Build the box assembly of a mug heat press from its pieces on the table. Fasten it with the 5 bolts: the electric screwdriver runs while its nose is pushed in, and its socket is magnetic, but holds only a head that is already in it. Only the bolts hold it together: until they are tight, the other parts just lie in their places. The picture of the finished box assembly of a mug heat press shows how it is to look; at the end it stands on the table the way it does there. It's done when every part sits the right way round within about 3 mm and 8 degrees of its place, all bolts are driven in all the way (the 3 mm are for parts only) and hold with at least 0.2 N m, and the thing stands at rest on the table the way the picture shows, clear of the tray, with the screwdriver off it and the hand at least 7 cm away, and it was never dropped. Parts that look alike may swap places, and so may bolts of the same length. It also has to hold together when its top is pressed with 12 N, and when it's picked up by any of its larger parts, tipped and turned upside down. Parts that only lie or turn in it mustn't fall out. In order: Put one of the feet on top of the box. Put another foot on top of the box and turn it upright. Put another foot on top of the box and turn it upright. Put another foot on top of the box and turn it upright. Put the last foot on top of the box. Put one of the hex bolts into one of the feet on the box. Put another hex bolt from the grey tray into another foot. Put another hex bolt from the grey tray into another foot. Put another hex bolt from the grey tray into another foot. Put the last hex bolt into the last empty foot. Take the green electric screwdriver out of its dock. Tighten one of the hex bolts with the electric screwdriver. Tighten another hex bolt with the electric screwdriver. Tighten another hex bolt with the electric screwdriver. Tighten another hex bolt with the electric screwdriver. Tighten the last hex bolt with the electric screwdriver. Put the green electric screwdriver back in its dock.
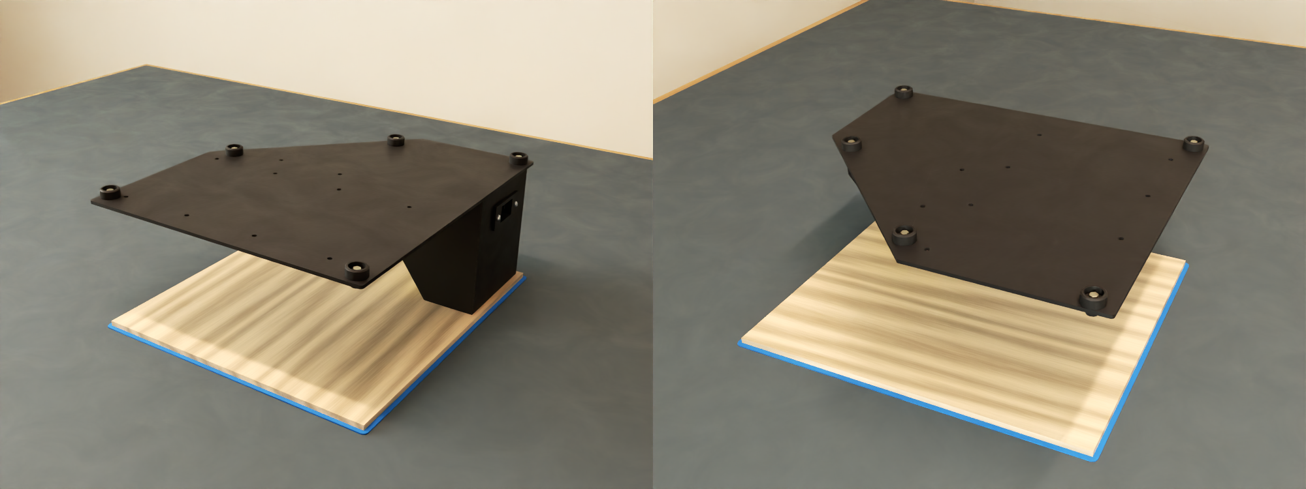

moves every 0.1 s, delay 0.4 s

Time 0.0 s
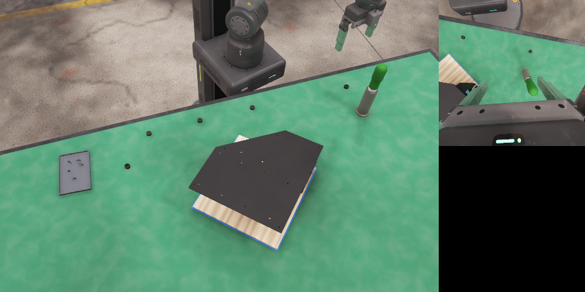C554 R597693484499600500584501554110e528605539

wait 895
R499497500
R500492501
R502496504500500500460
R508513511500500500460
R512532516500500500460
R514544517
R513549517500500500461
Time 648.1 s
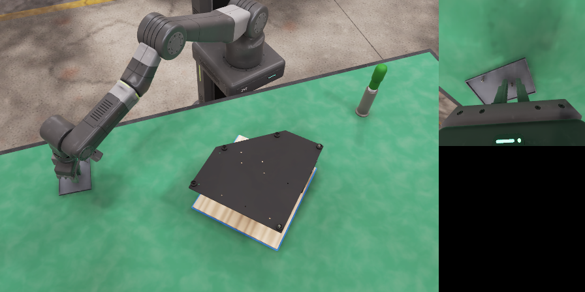C554 R389760406489599502493501400017e460671463

hold
hold
hold
hold
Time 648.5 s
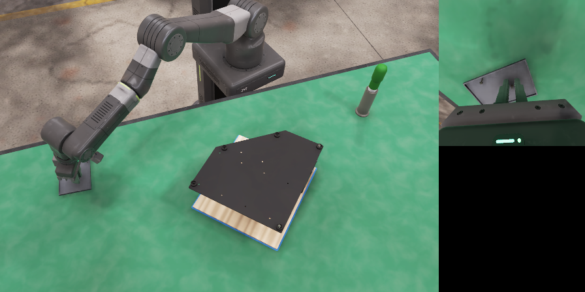C554 R389762406489599502493501400012e460672463

hold
hold
hold
hold
hold
R501499501
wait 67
R500498501
hold
R500498501
R500500501
R500501501
hold
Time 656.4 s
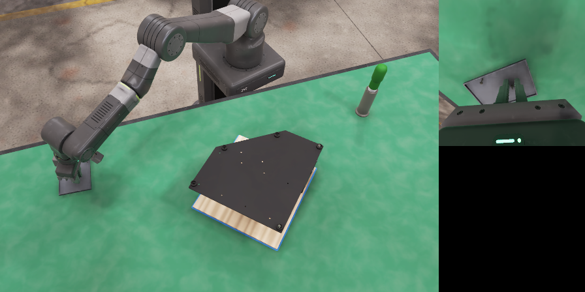C554 R389762406489599502493501400012e460671463

R501500501
hold
hold
hold
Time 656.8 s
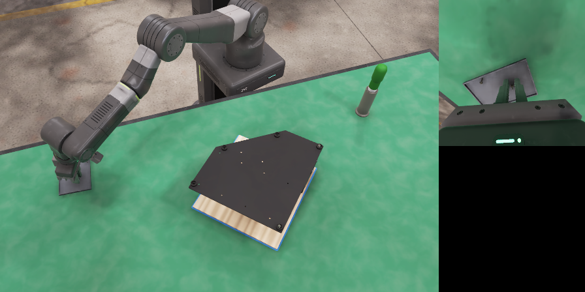C554 R389762406489599502493501400012e460672463

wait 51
R501500501500500500497
hold
R501500501500500500508
hold
R500500501500500501497
R500500500500500501497
R500500500500500500500
hold
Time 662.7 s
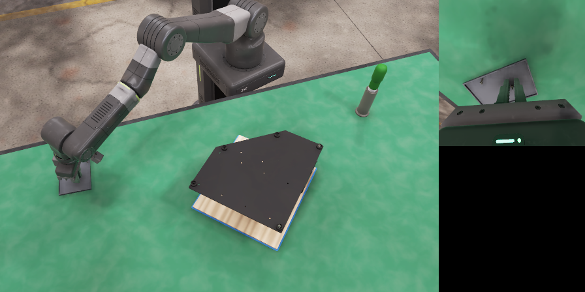C554 R389762406489599502493501400008e460671463

R500500501
hold
hold
hold
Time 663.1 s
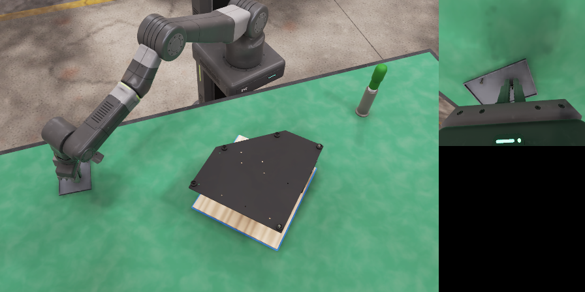C554 R389762406489599502493501400006e460671463

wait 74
R501499501500500500497
R501495501
R502489500
R510479499499500499500
R520472497498501498500
R534470494496504493500
R544473491495506487500
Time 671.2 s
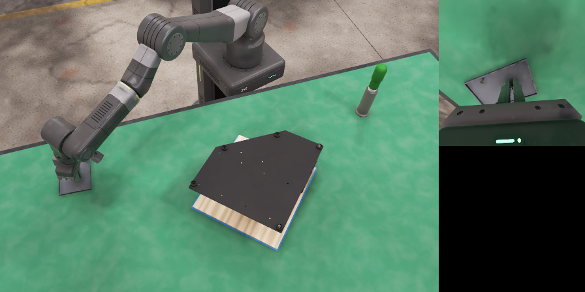C554 R389761406489599502493501400006e460671463

R550476490494507484500
R552479489493507483500
R553479489493507482500
R552479490494507482500
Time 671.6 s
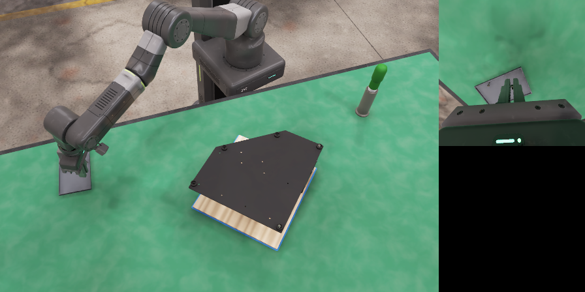C554 R399750404496600498489498401006e465662465

R552478490495506481500
R553478489495506481500
R553478490495506481500
R553476491495505481500
